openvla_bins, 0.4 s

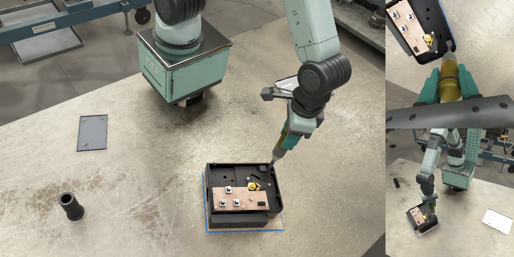R 243 26 739, -5 58 81, 18 -79 58, 33. Camera 829, 8 -60 -80

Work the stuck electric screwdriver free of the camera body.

128 128 128 128 128 128 0
